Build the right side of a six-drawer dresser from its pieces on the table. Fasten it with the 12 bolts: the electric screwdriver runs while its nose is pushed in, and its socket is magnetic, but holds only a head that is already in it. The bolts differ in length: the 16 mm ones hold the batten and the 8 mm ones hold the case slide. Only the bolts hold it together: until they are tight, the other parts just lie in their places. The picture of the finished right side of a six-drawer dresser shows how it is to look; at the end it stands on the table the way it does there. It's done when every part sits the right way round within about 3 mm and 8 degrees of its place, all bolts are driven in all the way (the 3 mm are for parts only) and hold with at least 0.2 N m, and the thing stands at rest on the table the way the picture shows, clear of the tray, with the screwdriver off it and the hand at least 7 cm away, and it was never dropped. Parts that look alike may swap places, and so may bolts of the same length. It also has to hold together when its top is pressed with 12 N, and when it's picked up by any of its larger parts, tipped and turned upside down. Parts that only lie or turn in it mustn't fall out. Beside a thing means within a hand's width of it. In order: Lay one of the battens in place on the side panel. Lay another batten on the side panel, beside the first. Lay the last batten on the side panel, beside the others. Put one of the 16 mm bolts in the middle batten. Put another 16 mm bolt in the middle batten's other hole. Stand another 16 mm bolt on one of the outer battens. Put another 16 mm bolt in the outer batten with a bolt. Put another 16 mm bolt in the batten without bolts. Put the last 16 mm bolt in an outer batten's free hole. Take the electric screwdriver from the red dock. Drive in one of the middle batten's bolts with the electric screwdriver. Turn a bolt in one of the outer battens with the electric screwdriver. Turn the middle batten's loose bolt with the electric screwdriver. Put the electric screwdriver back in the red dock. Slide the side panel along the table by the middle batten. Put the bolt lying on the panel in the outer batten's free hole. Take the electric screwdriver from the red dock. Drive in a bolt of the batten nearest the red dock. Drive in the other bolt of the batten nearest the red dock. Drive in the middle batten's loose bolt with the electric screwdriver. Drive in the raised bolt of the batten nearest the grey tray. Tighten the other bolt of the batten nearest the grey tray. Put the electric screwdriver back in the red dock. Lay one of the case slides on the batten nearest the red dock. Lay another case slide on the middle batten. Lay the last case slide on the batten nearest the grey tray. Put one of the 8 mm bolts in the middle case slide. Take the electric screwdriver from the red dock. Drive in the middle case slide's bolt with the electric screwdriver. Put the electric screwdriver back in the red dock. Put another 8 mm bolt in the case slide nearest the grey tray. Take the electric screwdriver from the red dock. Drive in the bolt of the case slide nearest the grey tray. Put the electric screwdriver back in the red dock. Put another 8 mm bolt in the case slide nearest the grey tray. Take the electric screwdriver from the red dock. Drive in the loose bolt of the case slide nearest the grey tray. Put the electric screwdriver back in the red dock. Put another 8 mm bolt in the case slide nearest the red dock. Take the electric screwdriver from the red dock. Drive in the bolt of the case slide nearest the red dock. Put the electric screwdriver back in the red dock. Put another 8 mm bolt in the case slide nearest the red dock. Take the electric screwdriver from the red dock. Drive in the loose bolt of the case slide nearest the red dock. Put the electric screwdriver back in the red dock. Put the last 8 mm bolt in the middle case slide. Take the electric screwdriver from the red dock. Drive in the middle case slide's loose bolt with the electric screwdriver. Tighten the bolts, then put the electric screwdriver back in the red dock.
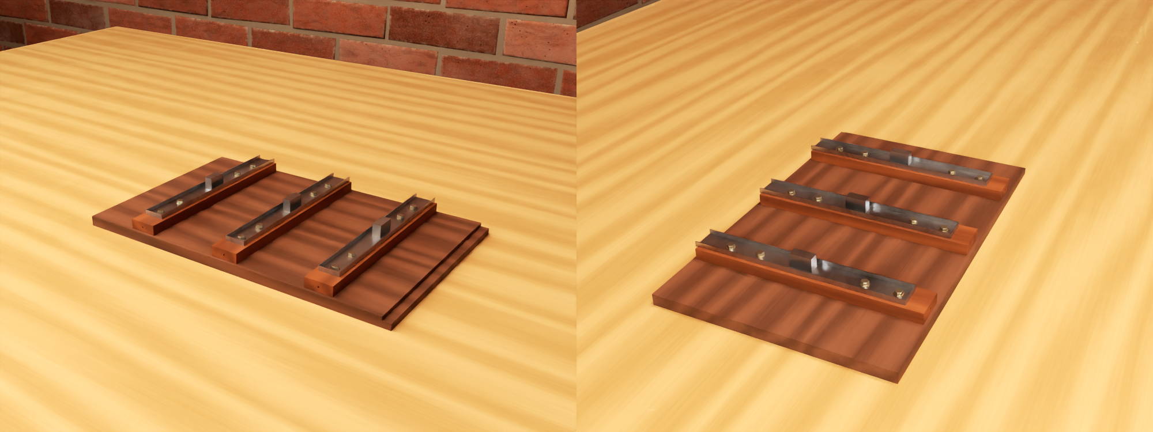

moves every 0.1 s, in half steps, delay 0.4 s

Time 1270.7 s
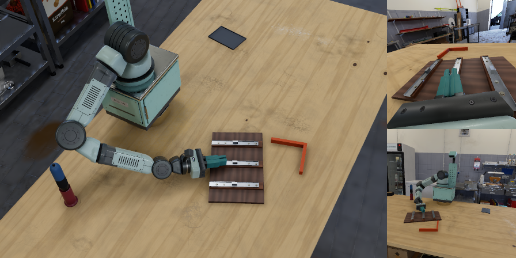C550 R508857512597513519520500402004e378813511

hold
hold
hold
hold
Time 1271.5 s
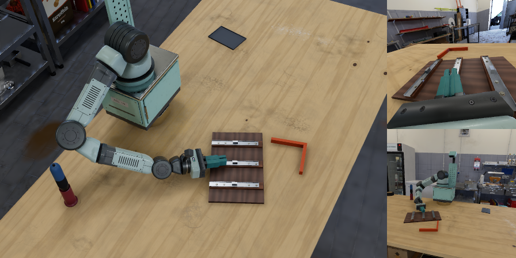C550 R508857512597513519520500402004e378813511

hold
hold
hold
hold
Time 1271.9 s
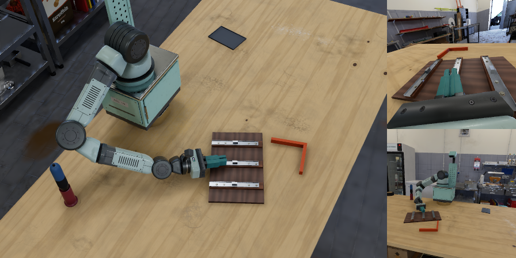C550 R508857512597513519520500402004e378813511

hold
R500500500500500500514
R500500500500500500509
hold
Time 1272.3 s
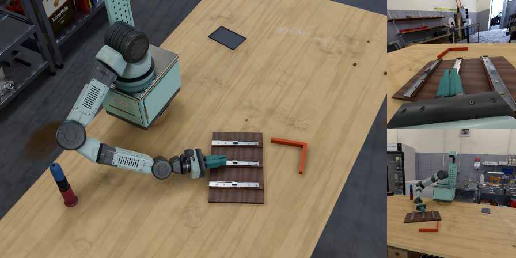C550 R508857512597513519520500402004e378813511

hold
hold
hold
R500494500
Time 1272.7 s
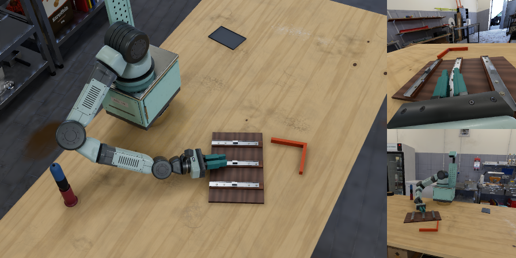C550 R508857512597513519520500402018e378813511

R499478498
R494464492499500507540
R479460474495500527540
R466464459491498544540
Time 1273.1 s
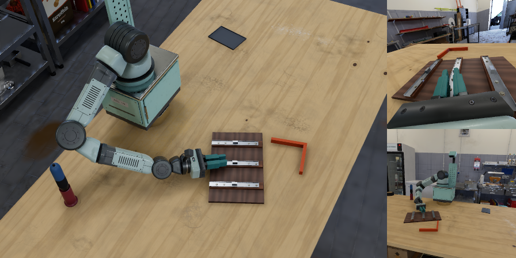C550 R508857512597513519520500402013e378813511

R454466446487498552540
R450470444486496557540
R446470443488496556540
R438468441486498557536
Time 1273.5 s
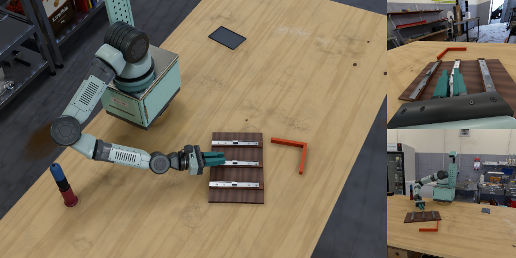C550 R505850508595524519520500402013e377803507

R430466438486498557500
R420462435486496557500e620312546
R411458435487496552500
R403456437487496548500
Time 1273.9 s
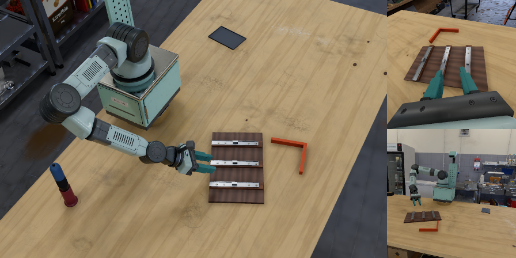C550 R494844497578560517522500402048e387758495

R401456442490496542500
R396456446492496535500
R392458452494496529500
R394460460495496522500
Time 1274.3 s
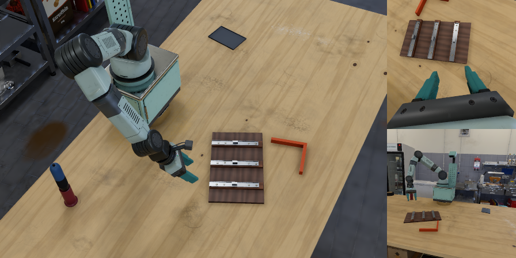C550 R477835484549586511524500403062e409720503

R392462466495496518500
R388464472497498512500
R387466479498498510500
R388466485499496507500e454488523
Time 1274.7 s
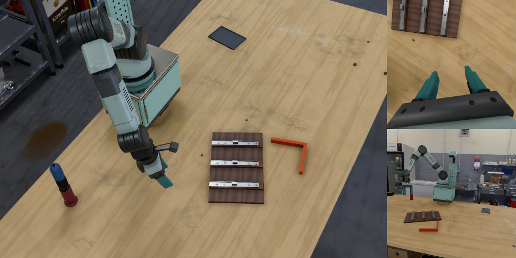C550 R456826474528596507526500403062e419705514

R385466489
R387470494499496503500
R388472501500496504500
R389472507498498505500
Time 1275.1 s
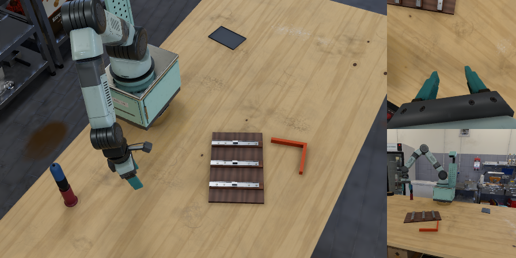C550 R433818469520598505528500404062e415700520

R387472512499498507500
R386474519498498510500
R390476524496496511500e470490531
R398480527495496513500
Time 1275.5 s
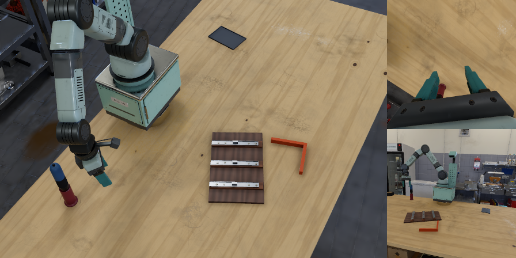C550 R410812469517598505531500405062e405698525

R410484528495498513500
R420488528496498515500
R436494525497498512500
R460506518498498510500
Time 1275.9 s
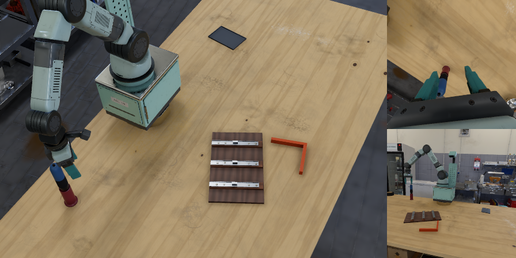C550 R386806473511599503532499405062e399696531

R478512510
R493510503
R498504501
hold
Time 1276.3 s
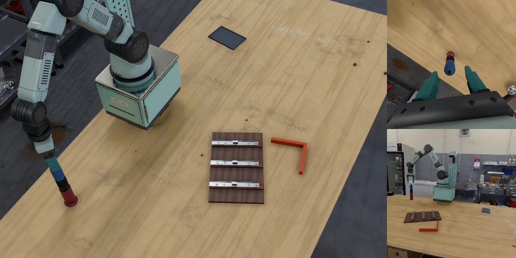C550 R372804479502600500534500406062e397694536

hold
hold
hold
hold
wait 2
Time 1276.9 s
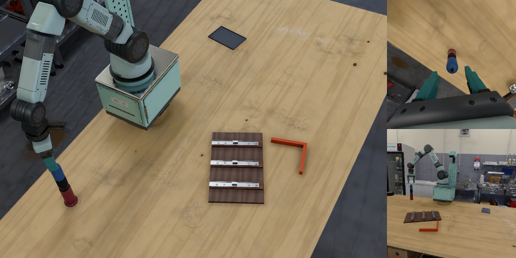C550 R370806480500600500534500406062e397694536

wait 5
R500502500
R499518498
R501540497500500500486
R501558497
R499568498
R497568499e477530469
R500558500
R500546500498500501500
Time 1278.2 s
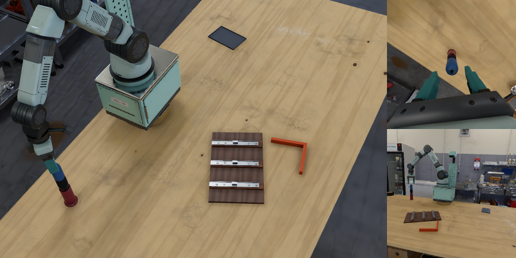C550 R370810479500600500534500406060e396696534

R500534500
R500518500
hold
R500500500
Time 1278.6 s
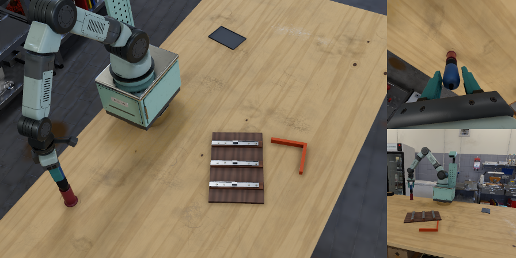C550 R370823479500600500534500406048e391702527

R500500500500500500460
R500500500500500500460
R500500500500500500460
R500500500500500500490
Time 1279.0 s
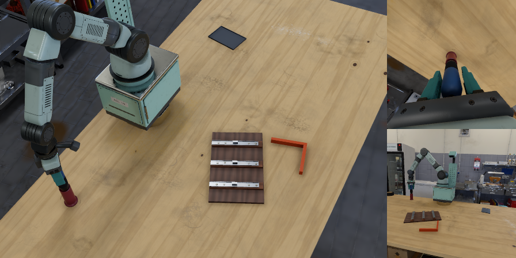C550 R370828479500600500534500406048e390704525

R500500500500500500490
R500500500500500500490
hold
hold
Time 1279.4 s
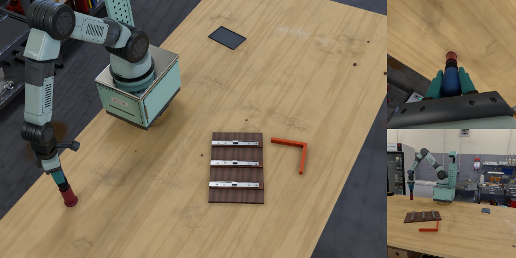C550 R370828479500600500534500406036e390704525

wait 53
R500490500
R500474500
R500452500
R499434498
R499418498
R499408498e521462545
R505408498
R517410494
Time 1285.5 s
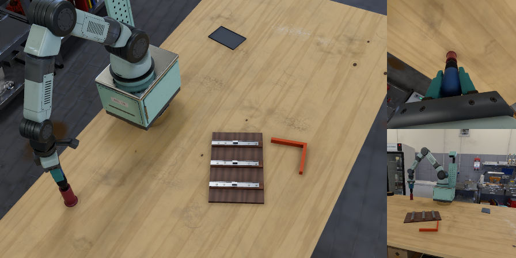C550 R370823479500600500534500406036e392702527

R545430484500496500500
R576460470500490500500
R599488466500488500500
R613498468500488500500e534496489
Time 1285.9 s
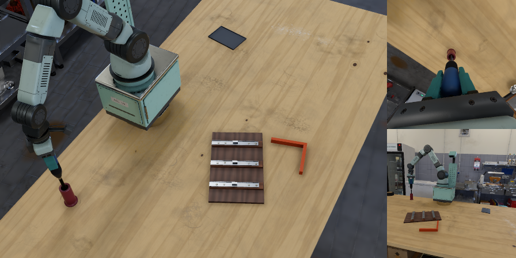C550 R370806479500600500534500406036e397694536

R615502474500490500500
R614504476500490500500
R617506482500488500500
R615508491500488500500
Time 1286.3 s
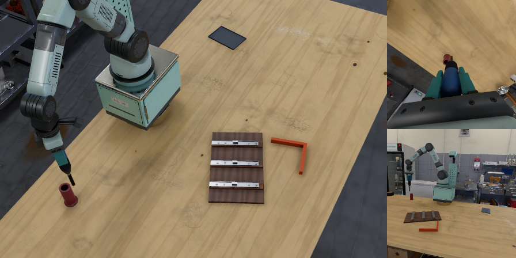C550 R384796474500600500539500408036e405691538

R618508499500488500500
R617508501500488500500
R613510508499488498500e533502490
R610512516499488498500
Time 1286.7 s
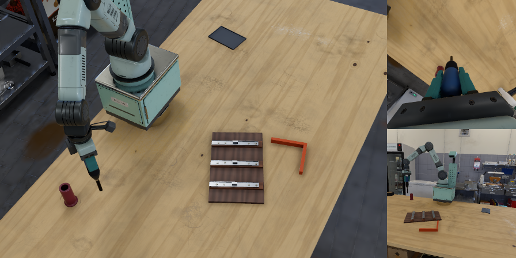C550 R407797469499600500546500411036e412691535

R611512522500488500500
R611512526500490500500
R611514535500490500500
R607516541500488500500
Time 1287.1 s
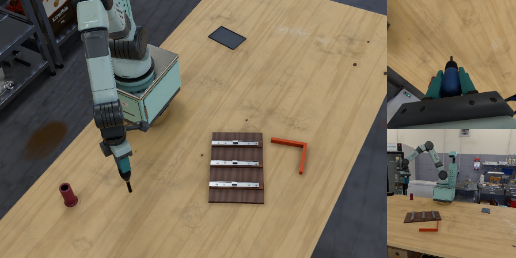C550 R431800469499600500553500415036e421691532

R603518547502488499500
R602518550501488497500e540508495
R600518555499488498500
R596518562500488500500
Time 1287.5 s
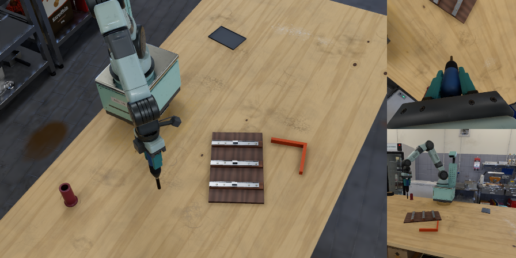C550 R454803474499600499560500420036e429691531

R589520565500488500500
R587522570500488500500
R579524572500490500500
R571524569502490499500e543512502
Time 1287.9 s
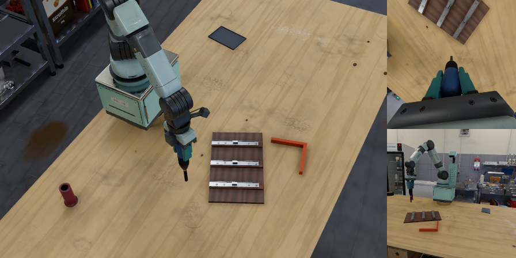C550 R476807484500600500567500425036e439693531

R559524561502490499500
R547520551500492500500
R533520538
R520520524500498500500
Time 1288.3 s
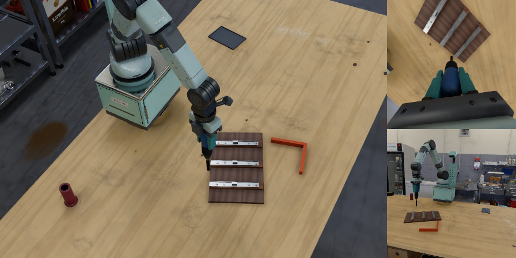C550 R494812498499600499572500431036e450694532

R507514510
R502506504
hold
hold
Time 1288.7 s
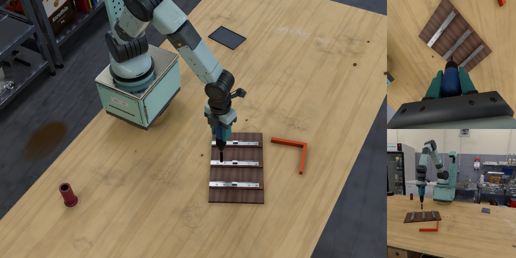C550 R504817509499600500576500435036e458697533

hold
hold
hold
hold
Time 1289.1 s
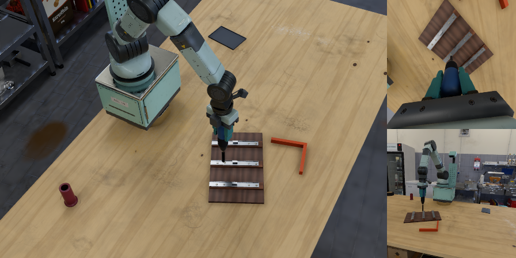C550 R505819510499600500576500435036e459698533

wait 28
R501498502
R504502505
R508508507
R508510507
R504510505
R502504504
hold
hold
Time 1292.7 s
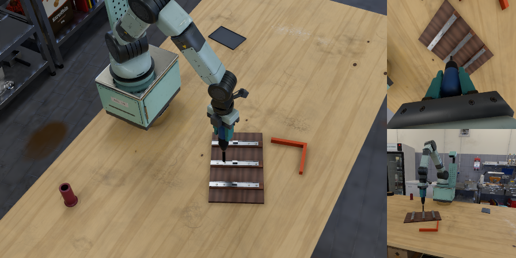C550 R506820511499600500576500435036e460698533

hold
hold
hold
R500502500
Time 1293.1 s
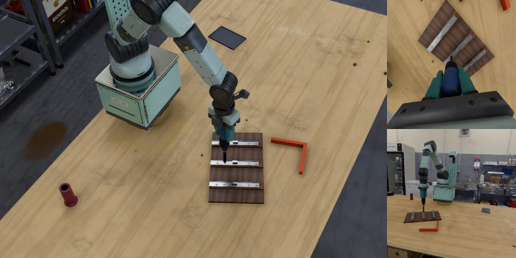C550 R507822512499600500576500435036e462699532

R500504500
R500506500
R500508500
R500508500
R500508500
R500508500
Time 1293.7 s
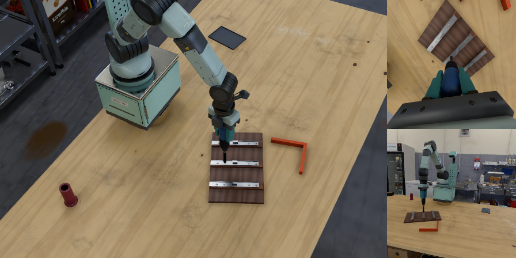C550 R507823512499600500576500435036e462699532

hold
hold
hold
hold
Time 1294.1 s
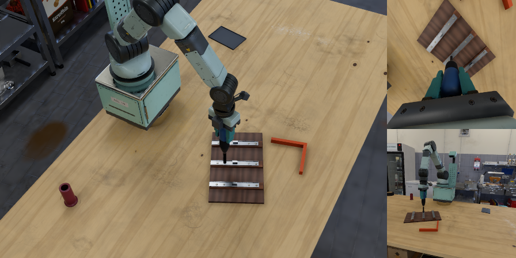C550 R507824511499600500576501435036e463700532

R500506500
hold
hold
hold
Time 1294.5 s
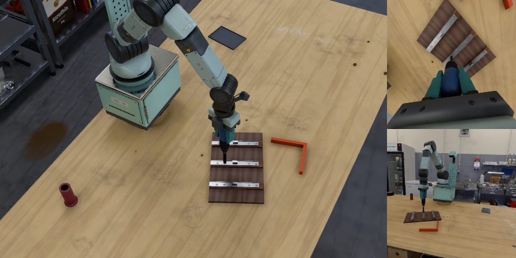C550 R507824511499600500576501435036e463700532

hold
hold
hold
hold
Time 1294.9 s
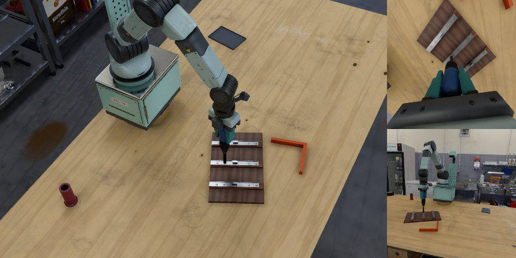C550 R507824511499600500576501435036e463700531

hold
Re539494546
hold
R501504502
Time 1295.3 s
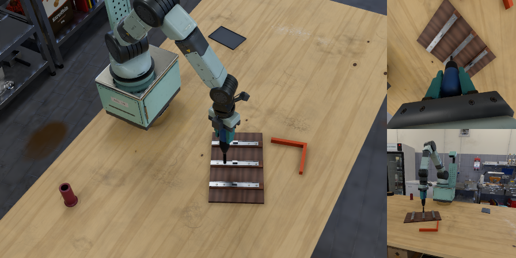C550 R507824511499600500576501435036e463700531

hold
R498506501
hold
hold
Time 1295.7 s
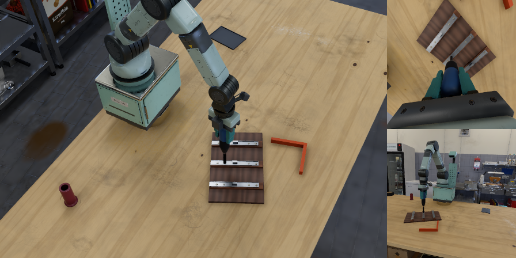C550 R507824511499600500576501435036e468699537

hold
R500506500
hold
hold
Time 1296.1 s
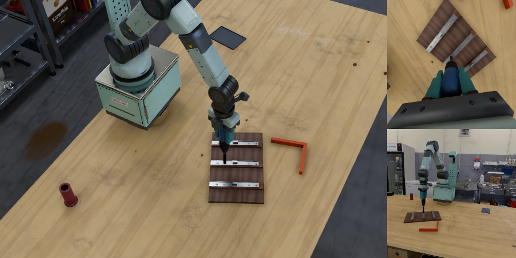C550 R507825511500600500576500435036e468699537

R498506501
hold
hold
hold
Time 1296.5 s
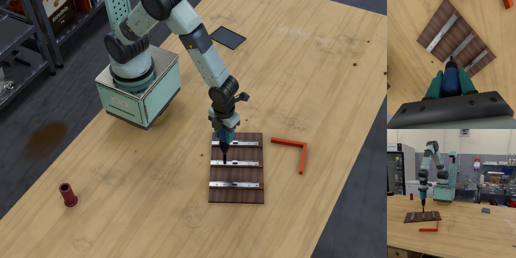C550 R507825511499600500576501435036e468699537

R500506500
hold
hold
hold
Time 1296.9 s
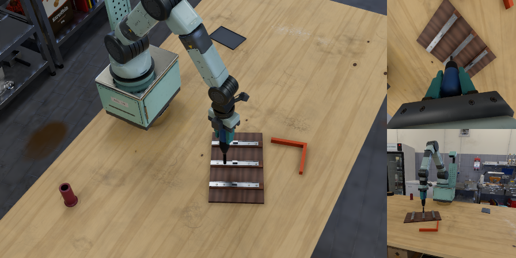C550 R507825511500600500576500435036e468699537

hold
R498506501
hold
hold
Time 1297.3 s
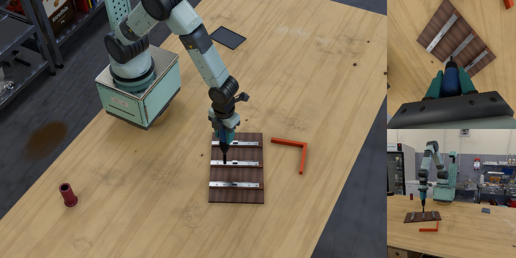C550 R507825511499600500576501435036e468700537

R500506500
hold
hold
Re539502542
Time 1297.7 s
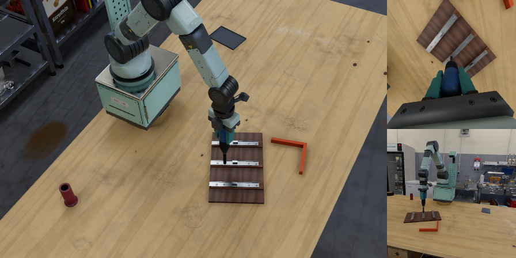C550 R507825511500600500576500435036e468699537

hold
hold
hold
hold
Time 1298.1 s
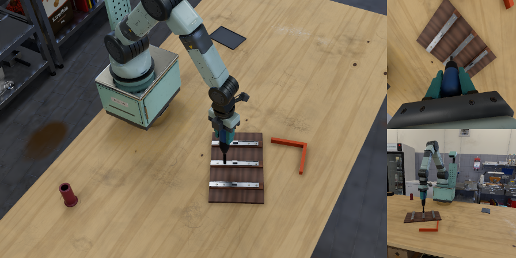C550 R507825511499600500576501435036e468700537

hold
hold
hold
hold
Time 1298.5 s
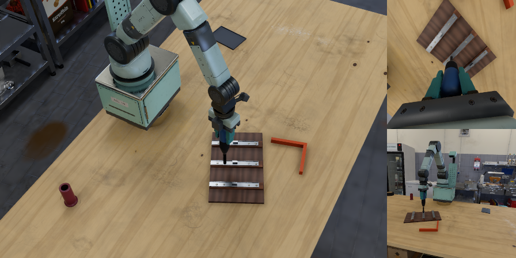C550 R507825511499600500576501435036e472699542

hold
hold
hold
hold
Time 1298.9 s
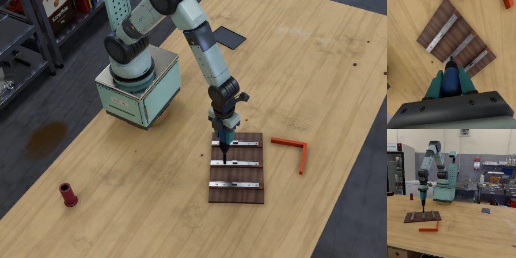C550 R507825511499600500576501435036e472699542

hold
hold
hold
hold
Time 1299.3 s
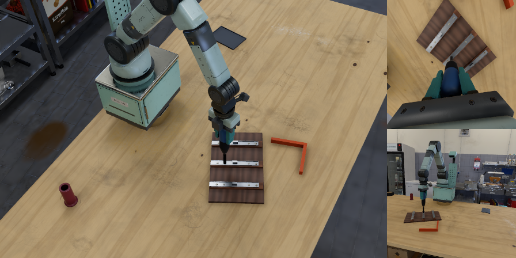C550 R507825511499600500576501435036e472699542

hold
hold
hold
hold
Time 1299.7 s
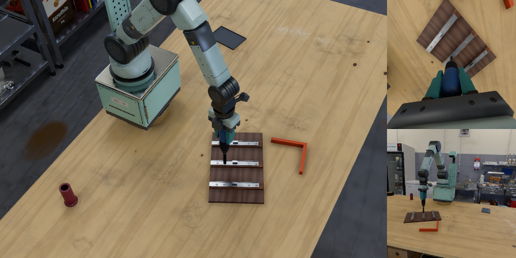C550 R507825511499600500576501435036e472699542

hold
hold
hold
hold
